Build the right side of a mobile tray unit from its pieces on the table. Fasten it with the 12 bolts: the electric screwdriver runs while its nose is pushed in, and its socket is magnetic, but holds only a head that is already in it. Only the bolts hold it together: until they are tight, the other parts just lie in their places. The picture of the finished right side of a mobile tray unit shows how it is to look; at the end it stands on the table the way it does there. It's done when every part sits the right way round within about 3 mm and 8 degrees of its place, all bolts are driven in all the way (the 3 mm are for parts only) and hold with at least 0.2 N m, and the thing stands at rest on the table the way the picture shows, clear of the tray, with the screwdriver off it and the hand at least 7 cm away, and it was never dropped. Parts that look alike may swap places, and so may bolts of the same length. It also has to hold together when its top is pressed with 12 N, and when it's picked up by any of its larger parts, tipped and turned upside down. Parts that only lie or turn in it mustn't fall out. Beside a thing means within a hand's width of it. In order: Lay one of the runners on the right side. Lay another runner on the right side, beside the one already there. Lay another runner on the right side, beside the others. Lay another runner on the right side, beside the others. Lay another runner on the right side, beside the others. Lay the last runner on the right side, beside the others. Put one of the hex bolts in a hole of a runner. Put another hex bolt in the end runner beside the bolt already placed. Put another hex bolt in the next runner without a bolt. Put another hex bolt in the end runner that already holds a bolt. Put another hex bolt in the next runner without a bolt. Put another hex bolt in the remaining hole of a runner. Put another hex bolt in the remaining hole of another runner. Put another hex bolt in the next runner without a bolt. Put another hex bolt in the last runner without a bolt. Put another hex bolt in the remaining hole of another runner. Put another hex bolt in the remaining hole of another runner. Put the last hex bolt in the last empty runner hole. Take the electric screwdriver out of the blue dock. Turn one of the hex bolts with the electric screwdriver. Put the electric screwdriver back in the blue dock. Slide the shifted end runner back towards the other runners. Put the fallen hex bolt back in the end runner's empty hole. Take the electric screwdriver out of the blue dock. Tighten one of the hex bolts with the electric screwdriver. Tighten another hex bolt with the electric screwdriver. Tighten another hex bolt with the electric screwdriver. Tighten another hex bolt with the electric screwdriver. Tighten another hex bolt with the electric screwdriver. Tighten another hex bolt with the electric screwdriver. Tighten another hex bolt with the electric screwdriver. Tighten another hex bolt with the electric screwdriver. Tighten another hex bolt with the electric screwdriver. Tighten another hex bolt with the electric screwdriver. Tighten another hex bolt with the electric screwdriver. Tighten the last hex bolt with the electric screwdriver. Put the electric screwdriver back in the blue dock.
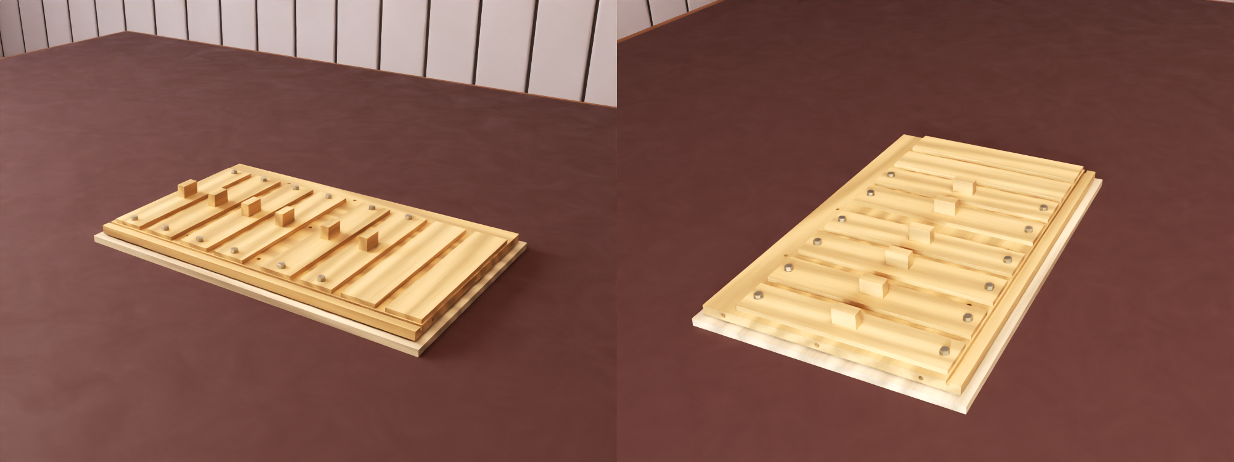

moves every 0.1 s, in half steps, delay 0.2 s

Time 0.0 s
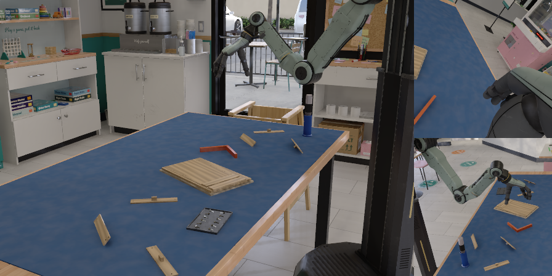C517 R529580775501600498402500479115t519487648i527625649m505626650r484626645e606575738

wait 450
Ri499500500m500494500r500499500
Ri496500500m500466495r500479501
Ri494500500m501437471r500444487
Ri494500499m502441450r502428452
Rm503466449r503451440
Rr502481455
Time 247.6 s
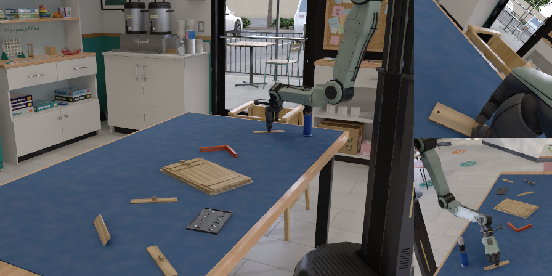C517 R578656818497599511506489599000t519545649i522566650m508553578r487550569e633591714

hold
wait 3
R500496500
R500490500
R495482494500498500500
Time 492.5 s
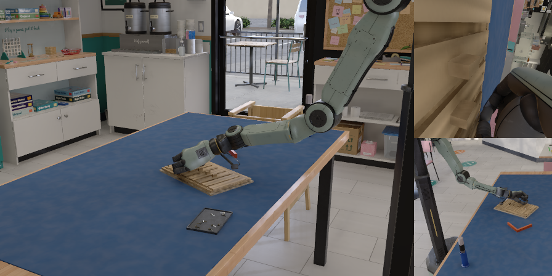C517 R472657662437555555434500425000t522546628i525565630m508553585r487549575e593592612

Rt500499500i500501500
Rt500498500i500503500m500500501r500500501
Rt500497500
Rt500498500i499503500
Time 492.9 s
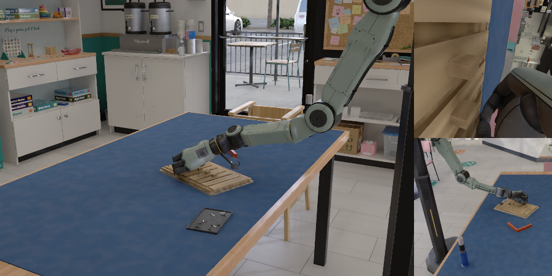C517 R472657662437555555434500425000t522546628i525566630m508553585r487549575e593592612

Rm500500502r500500502
hold
R500498500m500500503r500500502
R502494499r500500502
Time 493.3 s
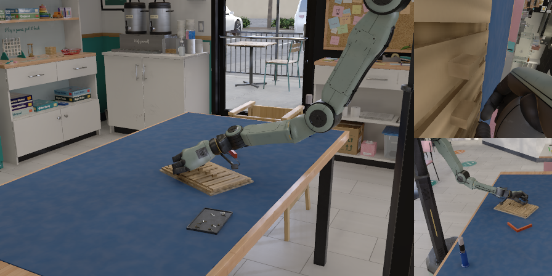C517 R472657662437555555434500425000t522544628i524569630m508553586r487549577e593592612

R504490498m500500502
R503486496
R503482496r500500501
R501478497
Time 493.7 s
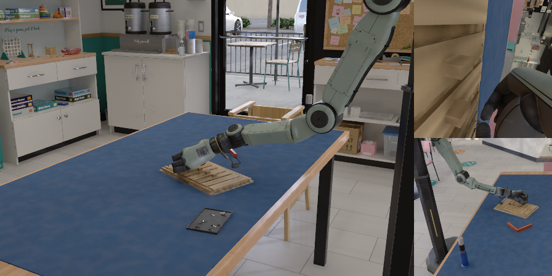C517 R472655662437555555434500425000t522544628i524569631m508553589r487549579e594592612

R502480499
R502490499
hold
hold
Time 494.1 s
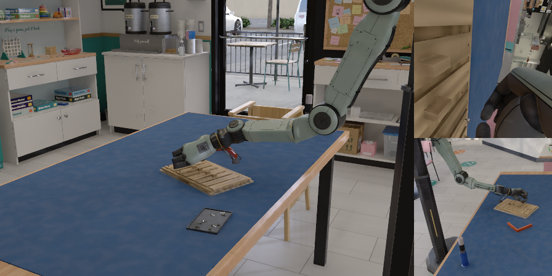C517 R473651661437555555434500425000t522543628i524569631m508553589r487549580e596593611

hold
hold
hold
hold
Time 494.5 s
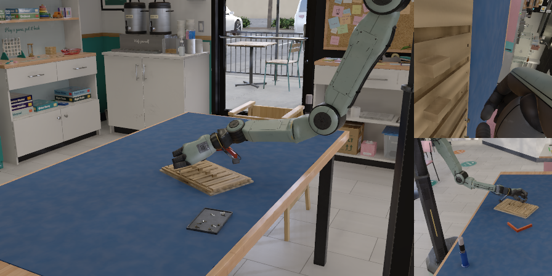C517 R473651661437555555434500425000t522543628i524569631m508553589r487549580e596593610

hold
hold
hold
hold
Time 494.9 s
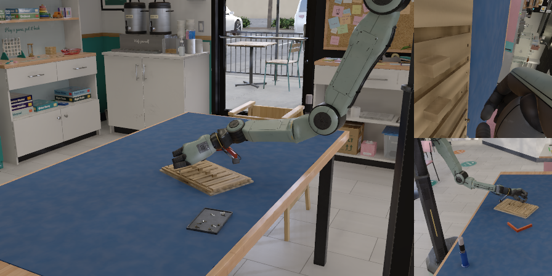C517 R473651661437555555434500425000t522543628i524569631m508553589r487549580e596593610

hold
hold
hold
hold
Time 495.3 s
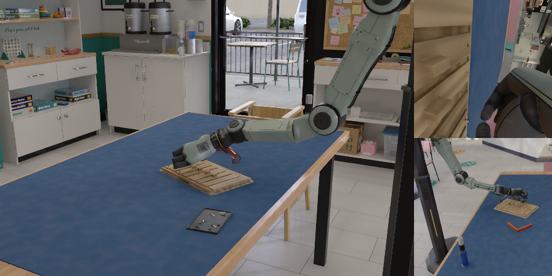C517 R473651661437555555434500425000t522543628i524569631m508553589r487549580e596593610

hold
hold
hold
hold
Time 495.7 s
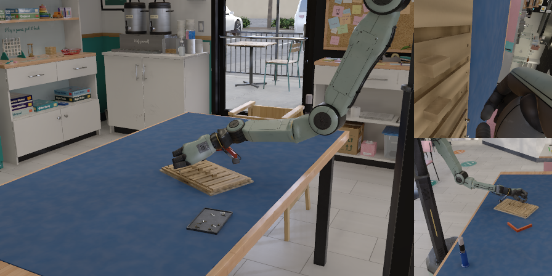C517 R473651661437555555434500425000t522543628i524569631m508553589r487549580e596593610

hold
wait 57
R501500497
R504500489496500497500
R507500477494498492500
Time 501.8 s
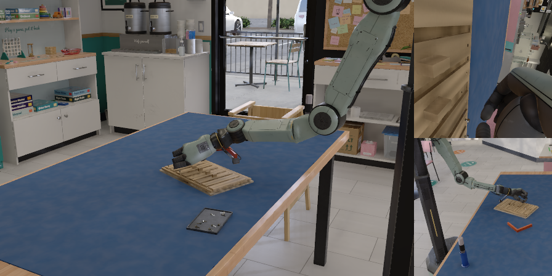C517 R473651661437555555434500425000t522543628i524569631m508553589r487549580e596593610

R512500461489496487500
R519500447484496481500
R523500432482496476500
R523502423478494473500
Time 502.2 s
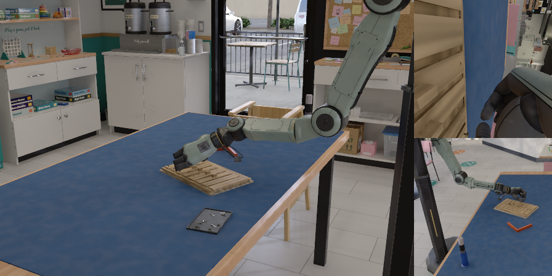C517 R475651654441563550435500424000t522543628i524569631m508553589r487549580e597594609

R522504421477494471500
R523504418477494471500
R524504420477494471500
R525504422476494469500
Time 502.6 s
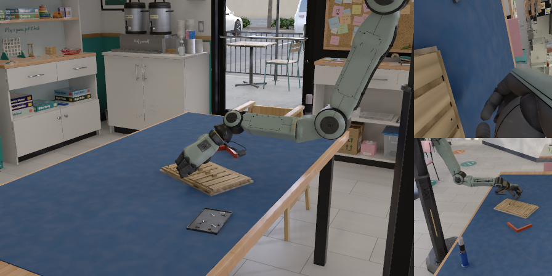C517 R480652637454581536438500421000t522543628i524569631m508553589r487549580e599595605

R526504419476492469500
R525506417479492470500
R524504420479494470500
R524504420478494468500
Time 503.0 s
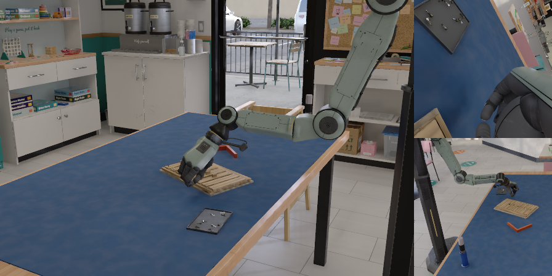C517 R487654619472594520442500418000t522543628i524569631m508553589r487549580e596595603

R525506417478494468500
R522508416478494468500
R522508416480492467500
R521508419481492469500
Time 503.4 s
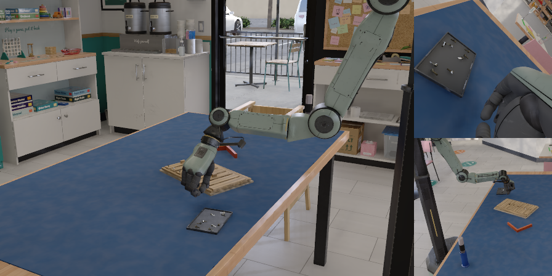C517 R492655600494600504446500416000t522543628i524569631m508553589r487549580e592593601

R519506429483494473500
R516504441484496476500
R513504458490498483500
R508502474493498490500
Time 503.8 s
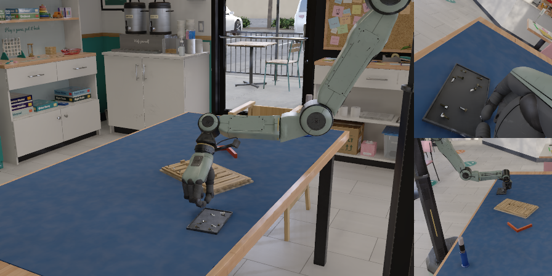C517 R497656583516598491450501413000t522543628i524569631m508553589r487549580e584590600

hold
hold
R500500500
hold
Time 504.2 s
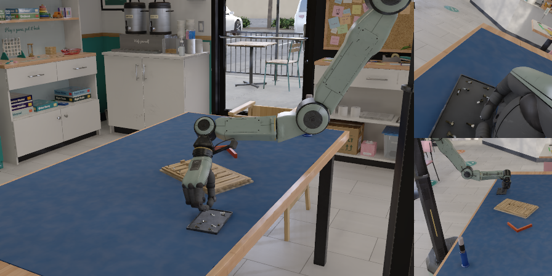C517 R499657578523596487451500413000t522543628i524569631m508553589r487549580e581589599

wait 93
R502502499
R505506497
R508510494
R512514492500502500500
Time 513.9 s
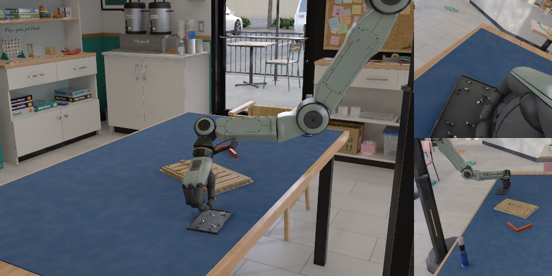C517 R499657578523596487451500413000t522543628i524569631m508553589r487549580e581589599

R513516494
R507516497
R501512497
R499508498
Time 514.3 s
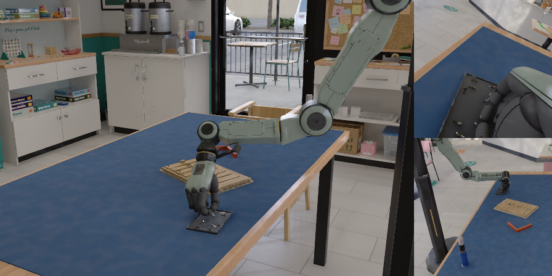C517 R501660576523596487450500413000t522543628i524569631m508553589r487549580e583590598

R500504500
hold
hold
Rt500499501
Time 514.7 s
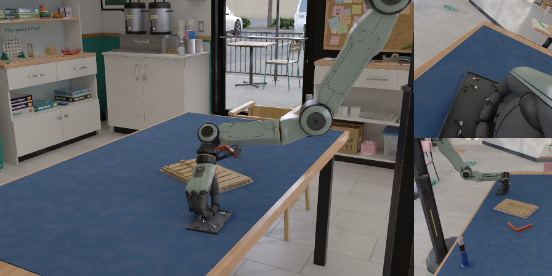C517 R502662576523596487450500413000t522544628i524569631m508553589r487549580e583590598

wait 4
Rt500502500i500497500
Rt500504500i500495500
hold
Rt500499500i500499500
Rt500500499i500499499m500500499r500500499
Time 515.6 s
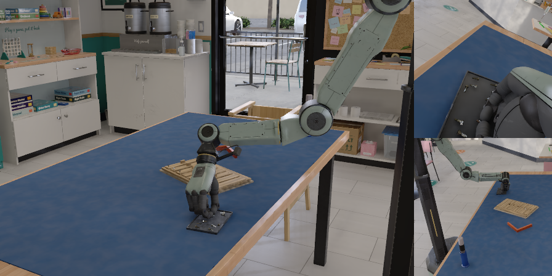C517 R502662576523596487450500413000t522546628i525566631m508553589r487549580e583590598

Rm500500497r500500497
Rt500502500i500498499m500500496
Rr500500497
Rm500500498
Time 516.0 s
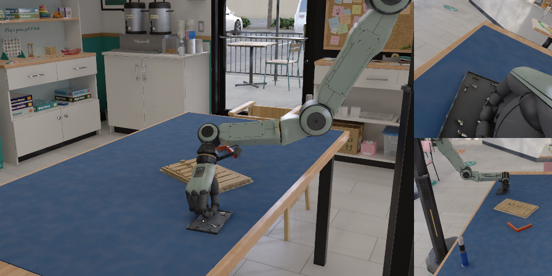C517 R502662576523596487450500413000t522545628i525566630m508553587r487549578e583590598

R500500500r500501498
R500498500m500500499
R500496500
R500494500
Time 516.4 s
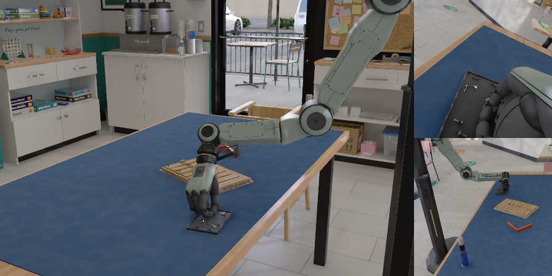C517 R502662576523596487450500413000t522546628i525566631m508553585r487549575e583590598

R500490500
R502488499
R500484500
R500486500
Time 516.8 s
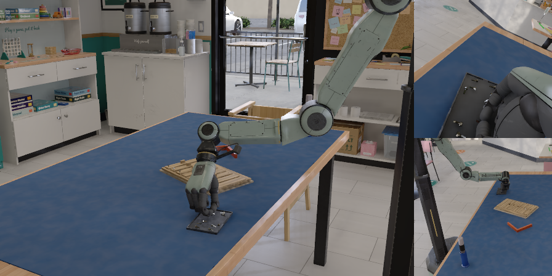C517 R501660576523596487450500413000t522546629i525566631m508553584r487550575e583590598

hold
hold
R500500500
hold
hold
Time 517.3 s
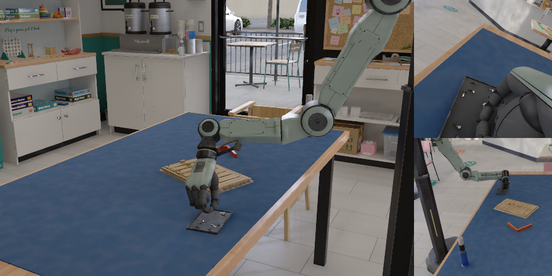C517 R502658576523596487450500413000t522546629i525566631m508553584r487550575e584591598

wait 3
R499498507501500502500
R498494519502502504500
R497492535504504509500
R496488553509504514500
R493482570511506519500
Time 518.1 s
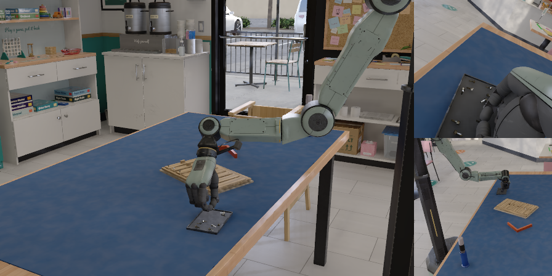C517 R501657579520597488449500414000t522546629i525566631m508553584r487550575e585591598

R491480584513508523500
R491484593515508522500
R488488596515508522500
R486490595517508523500
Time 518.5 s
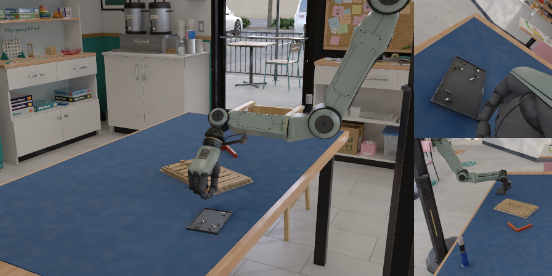C517 R500653596505600496445499417000t522546629i525566631m508553584r487550575e591593601

R488492595517508523500
R491492593517508523500
R492492590517508523500
R490494591519510522500
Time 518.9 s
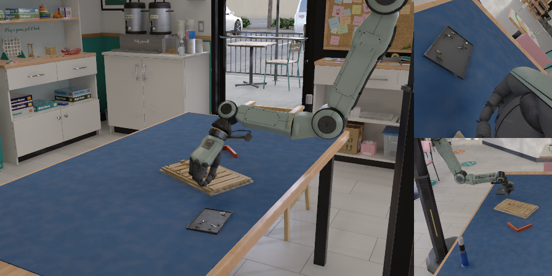C517 R497651618488599508440499420000t522546629i525566631m508553584r487550575e596594604

R490494596519510522500
R490494596519508522500
R489496594521508521500
R489498594522510523500
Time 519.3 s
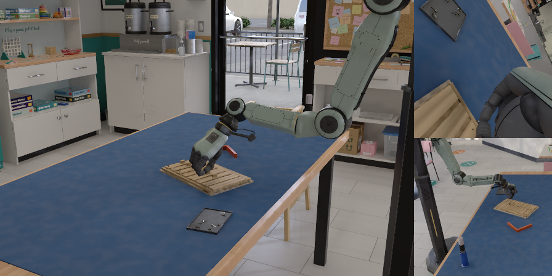C517 R495650639473594523435499424000t522546629i525566631m508553584r487550575e600595607

R489498592521510521500
R489496592521508521500
R487496593521508521500
R487498593521510521500
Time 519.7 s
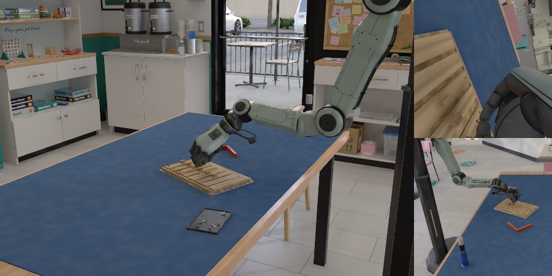C517 R492649661461584539430500429000t522546629i525566631m508553584r487550575e601595610

R487500593521510521500
R486506591522508518500
R486512587521508516500
R488516572519508516500
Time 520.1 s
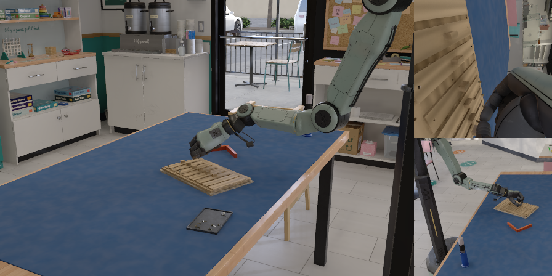C517 R489648682452569554425500433000t522546629i525566631m508553584r487550575e599593616

R492518557515506513500
R495520536509504509500
R498518519504502505500
R501516506
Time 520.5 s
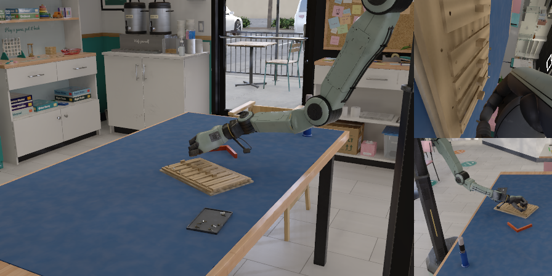C517 R487652698448557564422500437000t522546629i525566631m508553584r487550575e595589623

R501510502
hold
hold
R499500498
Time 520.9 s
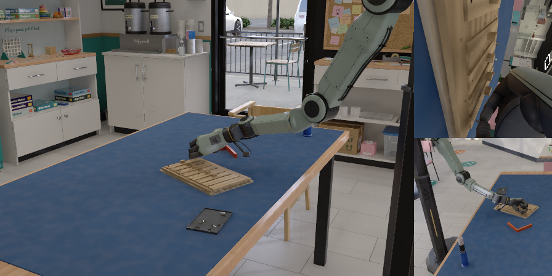C517 R487655699448555565422500437000t522546629i525566631m508553584r487550575e593588626

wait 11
R502502499
R504504498
R504504498
hold
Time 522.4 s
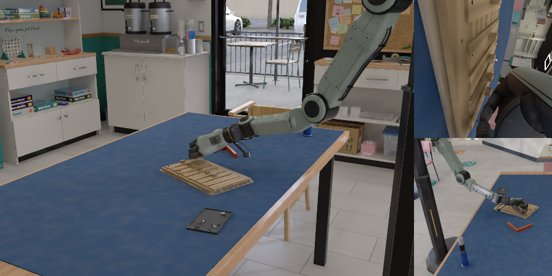C517 R487655699448555565422500437000t522546629i525566631m508553584r487550575e593588626

hold
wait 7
R498502501
hold
hold
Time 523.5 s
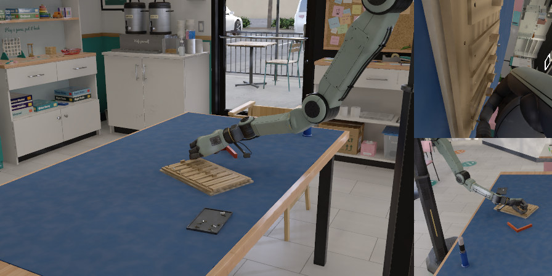C517 R488655699448555565422500437000t522546629i525566631m508553584r487550575e594588626

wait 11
R502500499
hold
hold
hold
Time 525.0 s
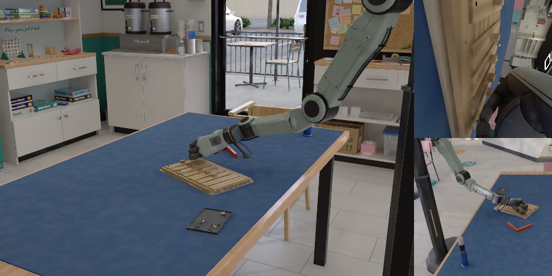C517 R488656699448555565422500437000t522546629i525566631m508553584r487550575e593588626

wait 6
R500502500
hold
R500504500
R500504500
R499504498
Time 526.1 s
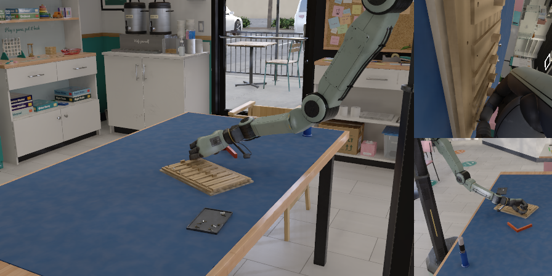C517 R488656699448555565422500437000t522546629i525566631m508553584r487550575e593588626

hold
R500500500
hold
hold
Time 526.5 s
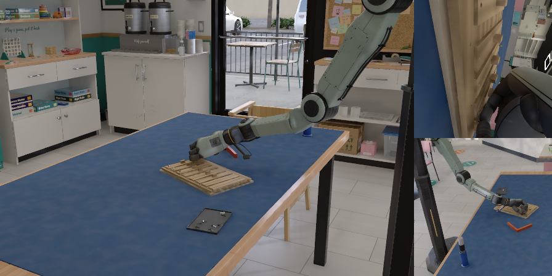C517 R487657699448555565422500437000t522546629i525565630m508553584r487550575e593587627

hold
hold
Rt500499500i500501500
Ri500502500
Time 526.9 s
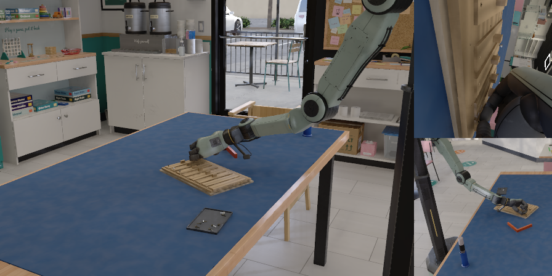C517 R488657699448555565422500437000t522546629i525565630m508553584r487550575e593587627

Rt500498500
Rt500497500i499504500m500500502r500499502
Rt500498500
Rm500500502
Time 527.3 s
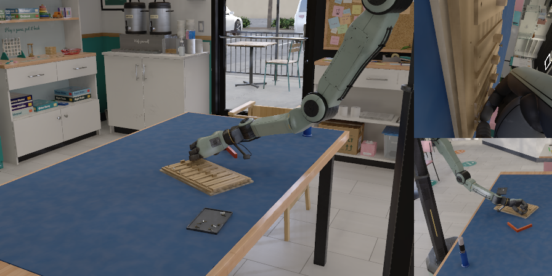C517 R488657699448555565422500437000t522545629i525567630m508553584r487550575e593587627

R500498500m500500502r500500502
R502496499m500500503r500500502
R501492497r500500502
R503486496r500500502
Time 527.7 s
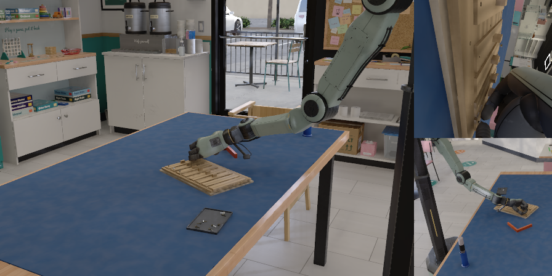C517 R488657699448555565422500437000t522543629i524570630m508553587r487549577e593587627

R503482496
R503480496
R501480497
R501488497
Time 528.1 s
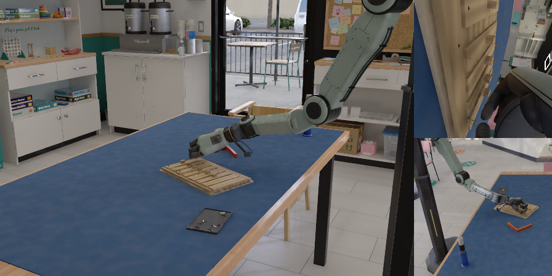C517 R488653698448556565422500437000t522543629i524570630m508553589r487549580e595589625

hold
hold
hold
hold
hold
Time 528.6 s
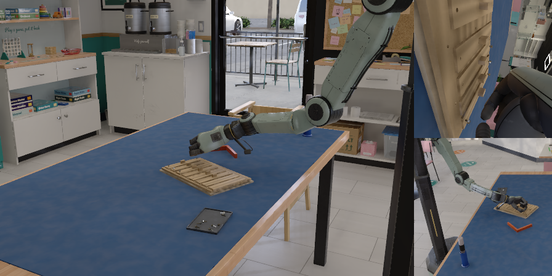C517 R488651698448556565422500437000t522543629i524570630m508553589r487549580e596590623

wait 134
R500498491
R501496479496498497500
R503494461492496493500
R505492445489494490500
R508492425485490487500
